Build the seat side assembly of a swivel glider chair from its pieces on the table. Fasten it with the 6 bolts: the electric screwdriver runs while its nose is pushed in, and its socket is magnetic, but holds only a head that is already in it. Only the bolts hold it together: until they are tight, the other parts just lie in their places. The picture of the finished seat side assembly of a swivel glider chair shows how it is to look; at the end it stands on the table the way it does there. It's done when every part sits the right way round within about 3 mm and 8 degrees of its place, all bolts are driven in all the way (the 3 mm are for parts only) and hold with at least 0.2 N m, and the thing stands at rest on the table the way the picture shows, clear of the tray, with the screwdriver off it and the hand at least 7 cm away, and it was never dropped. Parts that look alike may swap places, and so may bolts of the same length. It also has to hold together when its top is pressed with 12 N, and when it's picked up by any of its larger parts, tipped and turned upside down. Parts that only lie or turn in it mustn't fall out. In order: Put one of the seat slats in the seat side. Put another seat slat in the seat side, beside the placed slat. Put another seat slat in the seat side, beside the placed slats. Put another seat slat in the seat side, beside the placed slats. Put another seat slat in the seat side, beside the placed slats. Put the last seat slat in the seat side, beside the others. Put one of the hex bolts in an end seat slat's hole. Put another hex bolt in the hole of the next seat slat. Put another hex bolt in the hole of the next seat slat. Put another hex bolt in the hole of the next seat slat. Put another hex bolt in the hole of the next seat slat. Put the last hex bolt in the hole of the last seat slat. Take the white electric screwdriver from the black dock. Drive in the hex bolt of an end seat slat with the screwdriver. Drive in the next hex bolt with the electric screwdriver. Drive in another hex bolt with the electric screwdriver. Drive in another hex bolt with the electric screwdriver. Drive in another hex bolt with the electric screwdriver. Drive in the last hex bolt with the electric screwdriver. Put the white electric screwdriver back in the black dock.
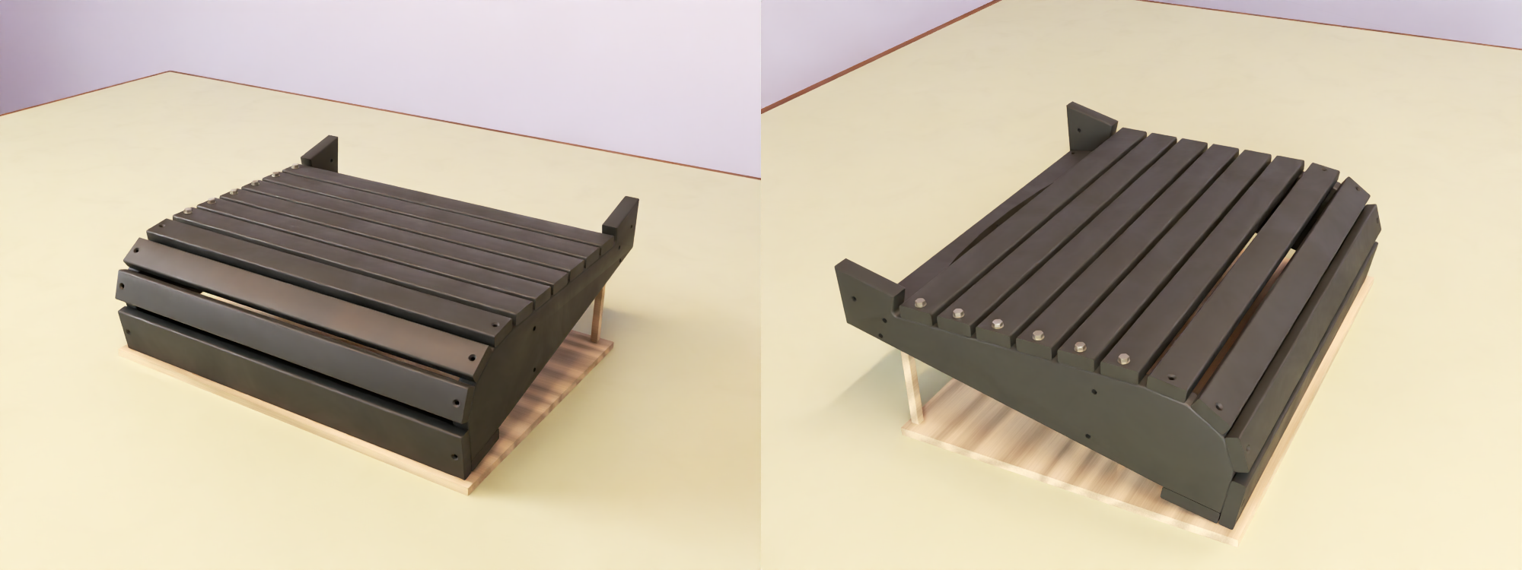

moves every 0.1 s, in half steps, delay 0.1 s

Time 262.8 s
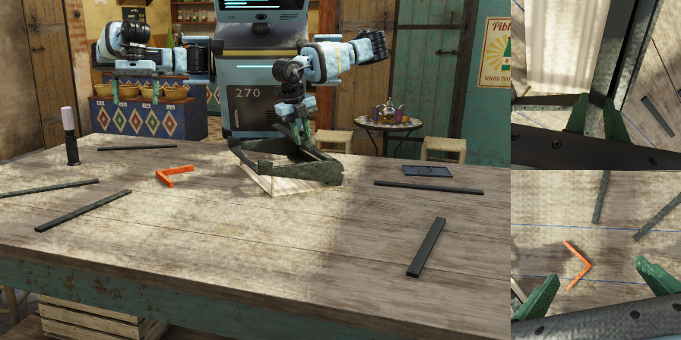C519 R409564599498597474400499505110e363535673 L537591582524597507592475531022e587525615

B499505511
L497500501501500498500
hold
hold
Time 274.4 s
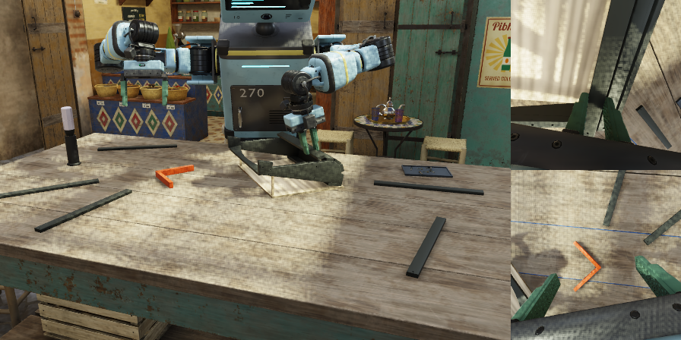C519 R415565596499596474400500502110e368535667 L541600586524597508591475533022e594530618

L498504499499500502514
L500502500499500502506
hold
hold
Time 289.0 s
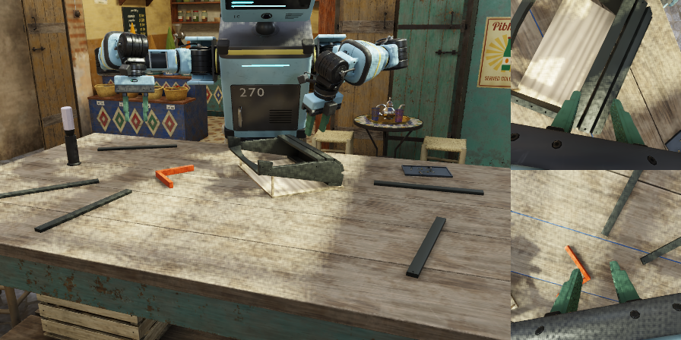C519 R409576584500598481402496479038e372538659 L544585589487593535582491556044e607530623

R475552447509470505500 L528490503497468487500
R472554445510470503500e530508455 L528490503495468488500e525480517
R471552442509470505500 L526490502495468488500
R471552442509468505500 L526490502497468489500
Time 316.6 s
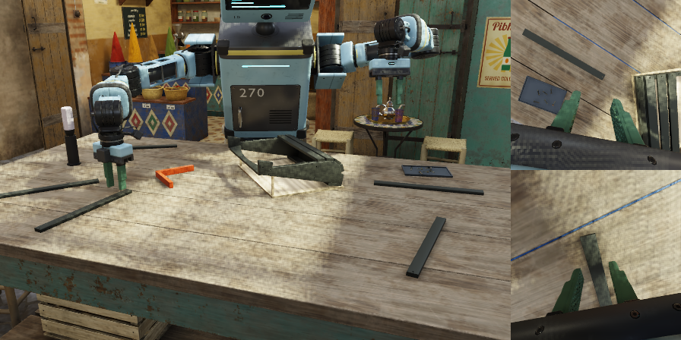C519 R398619561500600499586500449038e391552637 L599565594500597474400500501044e647525667

R500522500
R501518498
R501512498
R501506498
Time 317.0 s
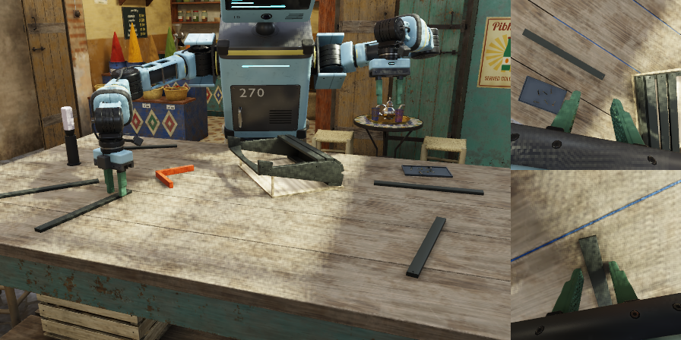C519 R397623561500600499586500449038e391554637 L599565594500597474400500501044e647525667

hold
hold
R499500502501500498462
hold
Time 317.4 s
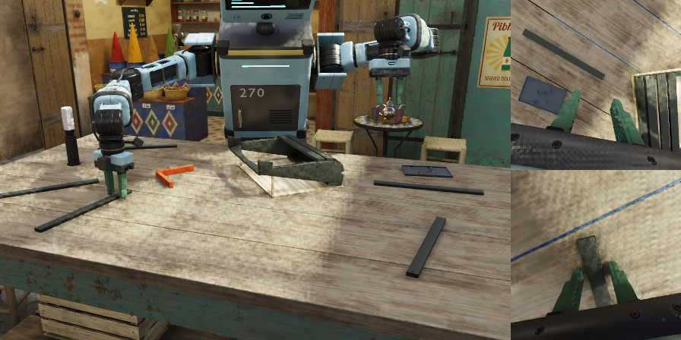C519 R398624561500600499586500449038e392555637 L599565594500597474400500501044e647525667

hold
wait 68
R500498500
R500494500
R500486500
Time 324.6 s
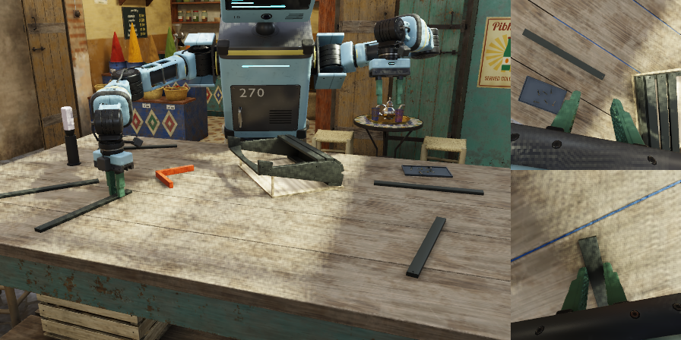C519 R397624561500600500586500449022e392555637 L599565594500597474400500501044e647525667

R504478502
R514470507500498500500
R526466515500494500500
R538464522500492500500
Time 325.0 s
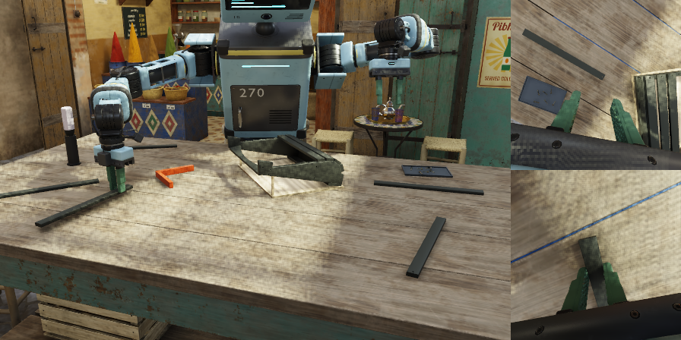C519 R399620562501600500587500450022e390553638 L599565594500597474400500501044e647525667

R550462530501490498500
R564464537502486496500e481480515
R578468545500484496500
R584472550500482496500
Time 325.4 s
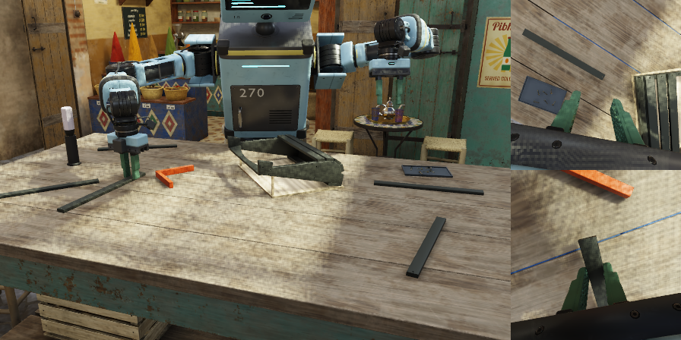C519 R410611568502600500590499457022e386549641 L599565594500597474400500501044e647525667

R584472550503482495500
R584472550503482495500
R589472550500482496500e505488496
R592472549500482496500
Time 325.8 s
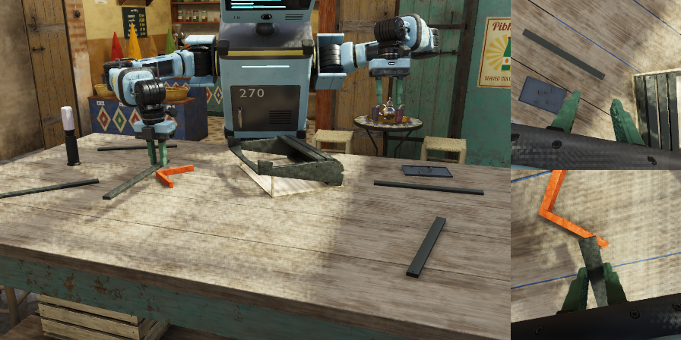C519 R428605579505600501595496470022e384548643 L599565594500597474400500501044e647525667

R586474546501482494500
R581476548503482495500 L502502501
R583474549500482496500e519490481
R583476549500482496500
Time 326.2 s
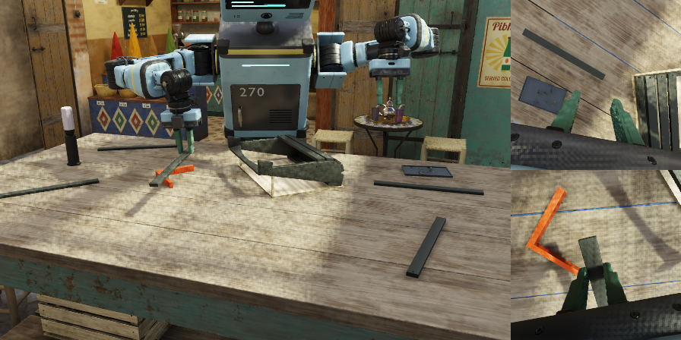C519 R448599590508600502598493483022e386546641 L599565594500597474400500501044e647525667

R585474548500482496500
R587474549500482496500
R585476553500482496500e536490469
R584478554498482495500
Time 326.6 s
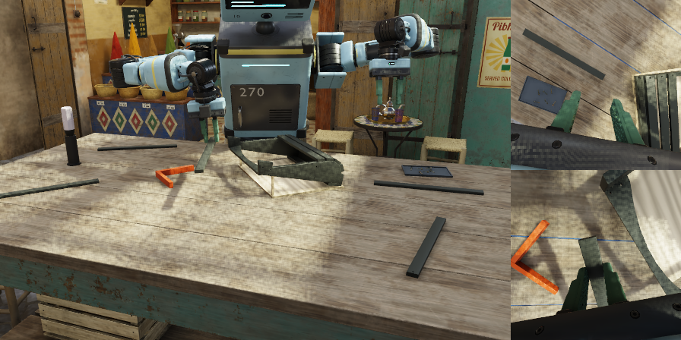C519 R467594601510599503599490497022e393544635 L599565594500597474400500501044e647525667

R585482553498482495500
R584488550500482496500
R584494550500482496500e558496467
R589498550499482493500
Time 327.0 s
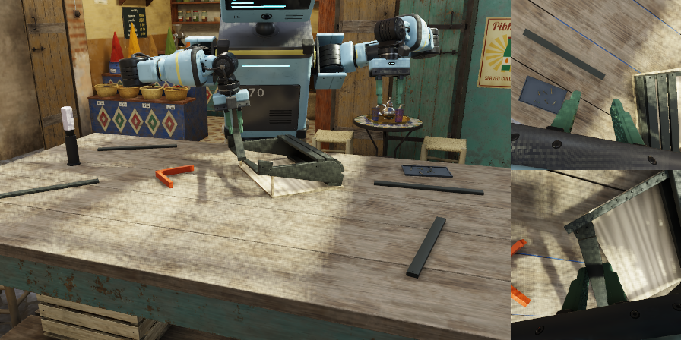C519 R485590613513599504599487511022e403543627 L599565594500597474400500501044e647525667

R588502547498482495500
R583506545498482495500
R576506541498484495500e566502477
R565506536498486495500
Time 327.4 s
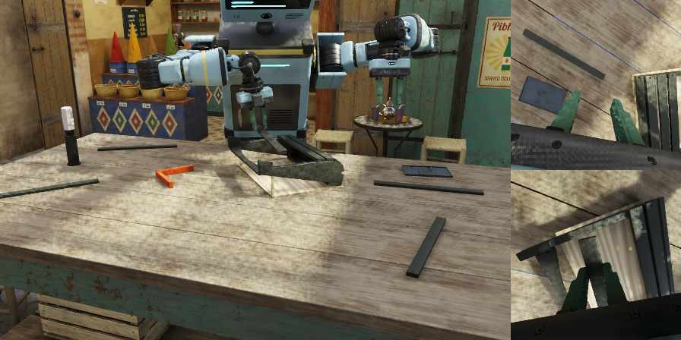C519 R505590624516599506595483524022e419544620 L599565594500597474400500501044e647525667

R552504526499490497500
R537504519499494497500
R520504513499496497500
R510502507
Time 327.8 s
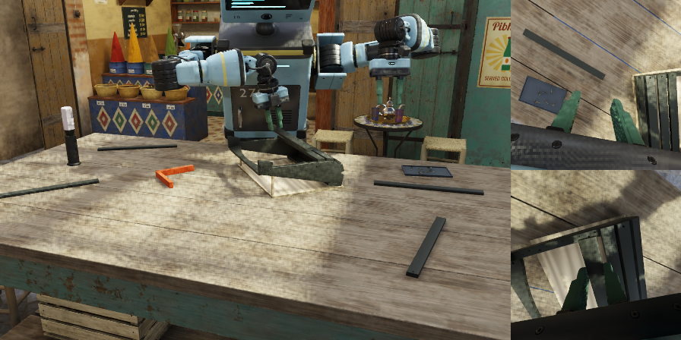C519 R517592630518598507593481532022e430544617 L599565594500597474400500501044e647525667

R504500502
hold
hold
hold
hold
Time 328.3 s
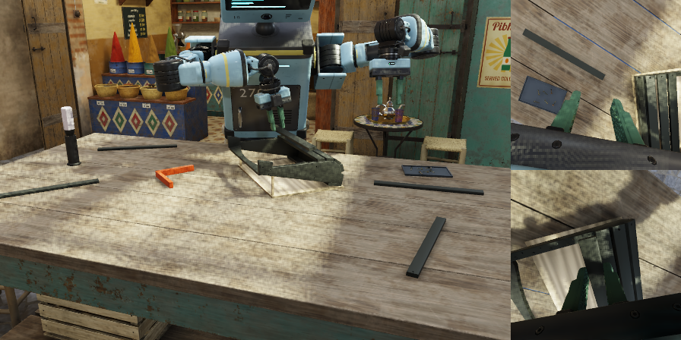C519 R518592631519598507592480533022e431545617 L599565594500597474400500501044e647525667

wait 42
R500502500
R501506498
R501512498
R500518500
R500524500
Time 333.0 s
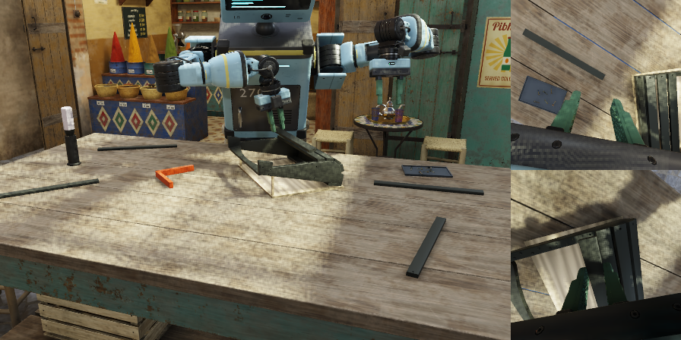C519 R518593630518598507592480533022e431546617 L599565594500597474400500501044e647525667

R500524500
R500520500
R500512500
R502506501
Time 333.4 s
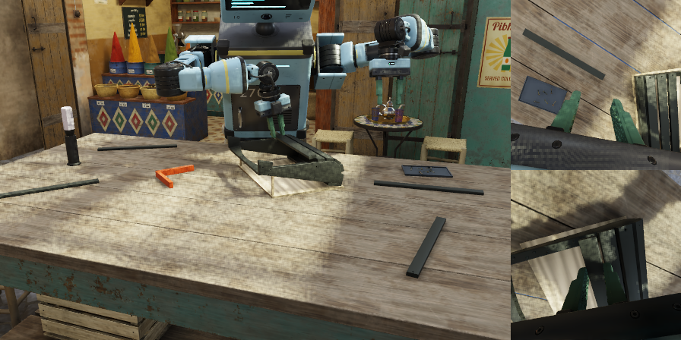C519 R518598631519598507592480533022e431549617 L599565594500597474400500501044e647525667

hold
R500500500
hold
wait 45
R500502500502500501500
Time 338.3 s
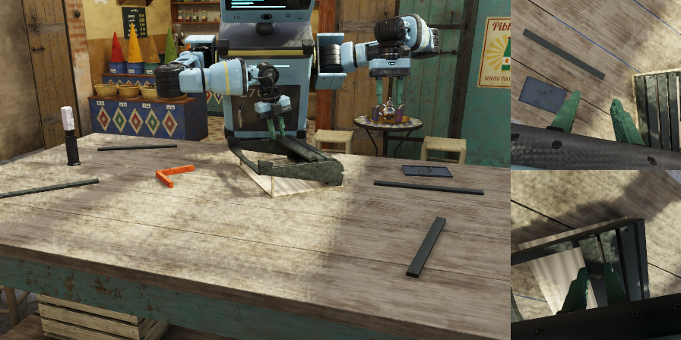C519 R518599631519598507592480533022e431549617 L599565594500597474400500501044e647525667

R500504500
R500506500499500502500
R500506500
R500504500500500500515
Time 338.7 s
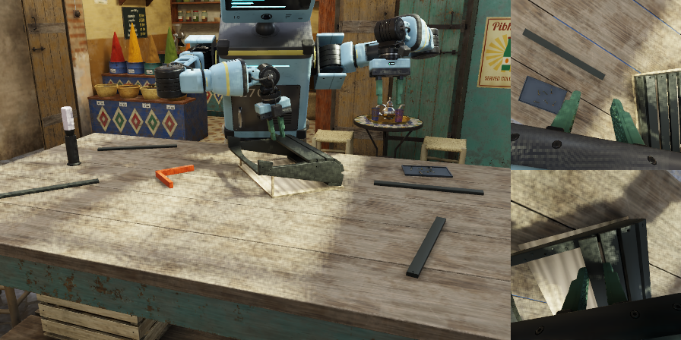C519 R518600631517598507592481533022e432549617 L599565594500597474400500501044e647525667

R500502500500500500506
hold
hold
hold
R500496500
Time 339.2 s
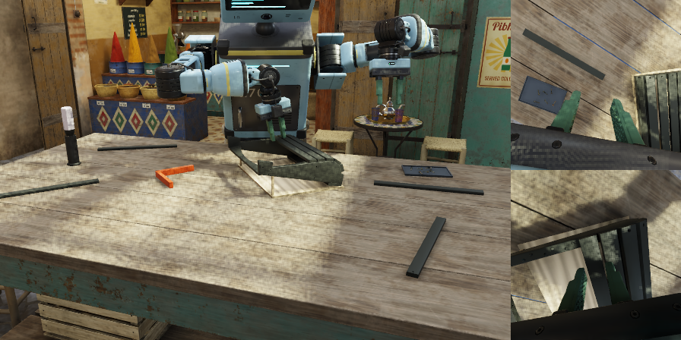C519 R518601631517598507593481533028e432550617 L599565594500597474400500501044e647525667

R500492500
R500484500
R500476500499498502516
R500466500498500508500
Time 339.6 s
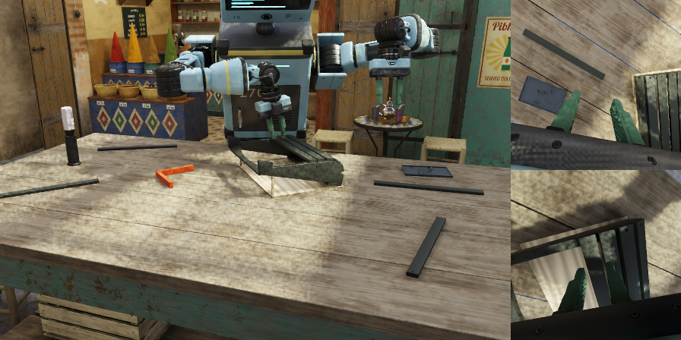C519 R518598631517598507593481533031e432549617 L599565594500597474400500501044e647525667

R498460499494500515500e525454495
R495460497491500518500
R495466497491500518500
R496478500495500513500
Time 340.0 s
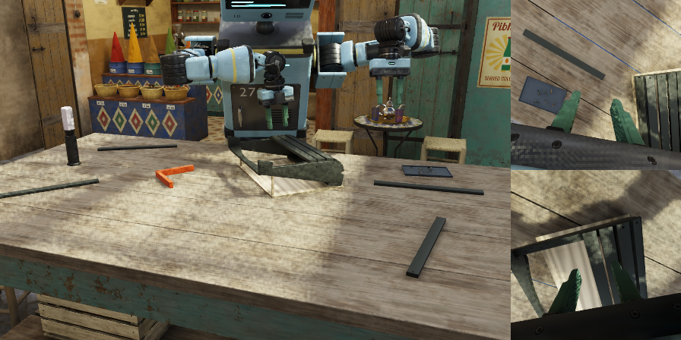C519 R517590630507600502594493534044e437540616 L599565594500597474400500501044e647525667

R496486498497500510500
R496494498
R500498500499500502500
hold
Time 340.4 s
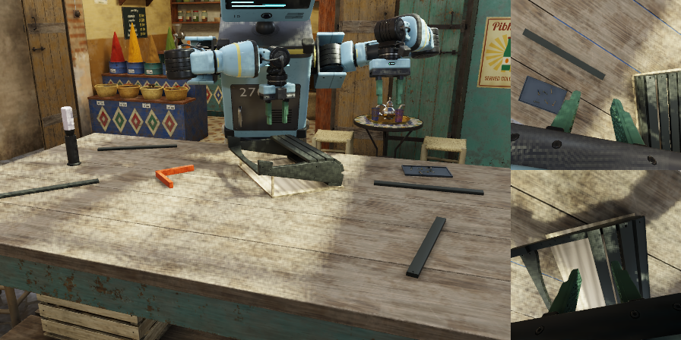C519 R517587630500600500594499534044e440536616 L599565594500597474400500501044e647525667

R500500500
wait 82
L498500499
R496498498500504500500 L493502501500502500500
R491498495498508499500 L482504504502504501493
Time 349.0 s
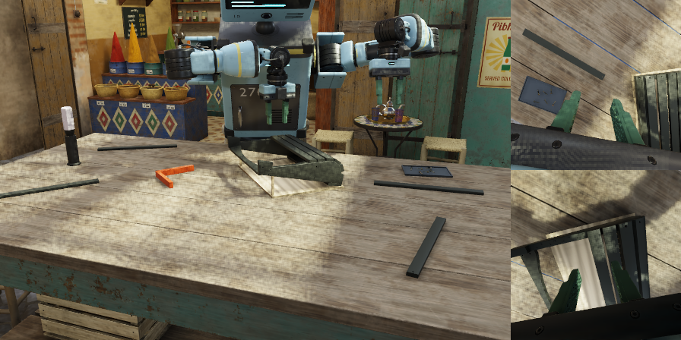C519 R517587630500600500594500534044e441536616 L599565594500597474400500501044e647525667

R487496495498512499500 L466508510503508499500
R481496493500518500500 L451512513504512497500
R477494493498524499500 L435516516505514496500
R471492490497530501500 L424520517505516496500
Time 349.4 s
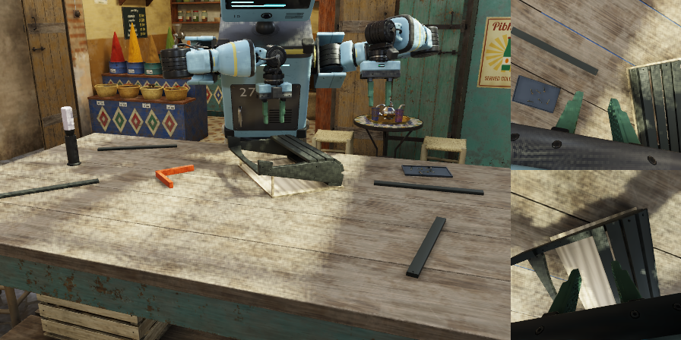C519 R513586629501600499597500522044e438535617 L591567596500597477400501508037e646524664

R466492487497534501500 L417520518505518496500
R464492486498536499500e462488508 L414522519506520496500
R463492488496536498500 L410524522506520496500
R463492490496536498500 L408526522506520496500
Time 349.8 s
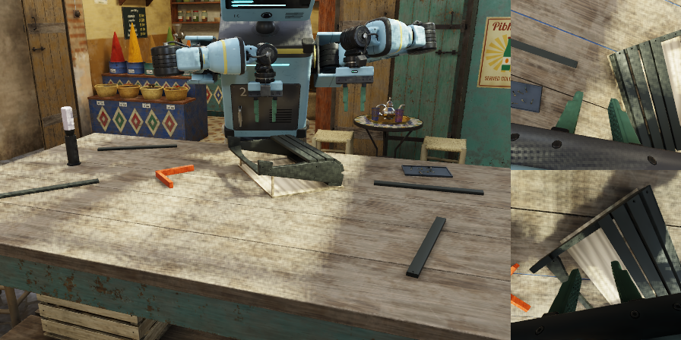C519 R506584626501600497600499496044e430534618 L572572600500598480403504522037e639520653

R463494490498536499500 L409526525506522496500e443484444
R463492488498536499500e463492510 L408522527508522497500
R463492488498536499500 L408520527507520499500
R463490485496536498500 L407522524505520498500
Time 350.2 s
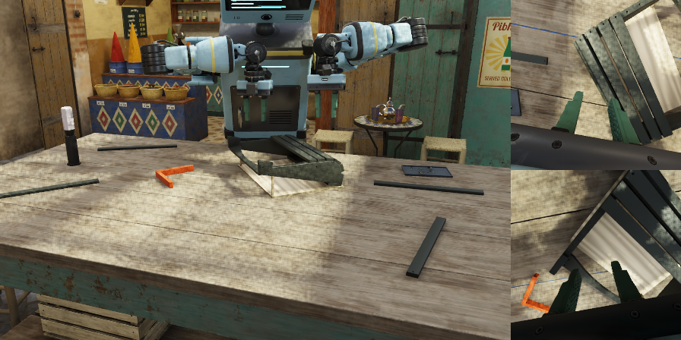C519 R498582624501600494595497469044e421533620 L551577606500599486408506538037e626516640

R462496487498536499500 L409528525506520496500
R462492487498536499500 L407524524505522498500
R462490487496536498500 L408522522507522499500e416502457
R463490488496536498500e461492518 L410522522507520499500
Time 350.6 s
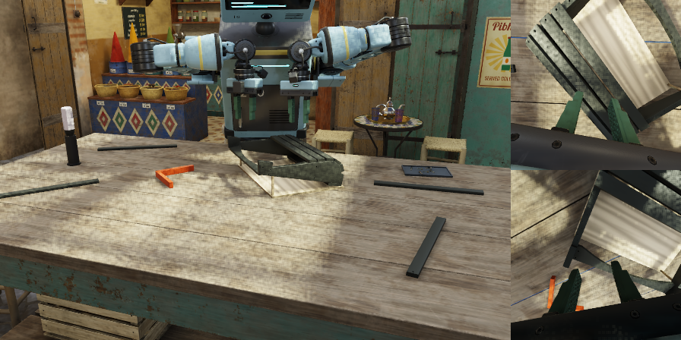C519 R489581621500600493583495444044e413531623 L531583611500600490415505552037e609516628

R463492488497536496500 L409522523505520498500e412508466
R464494486497536496500e465492520 L409522521504522500500
R463498488499536497500 L412528522507522499500
R464488486497536496500 L414518519504520500500
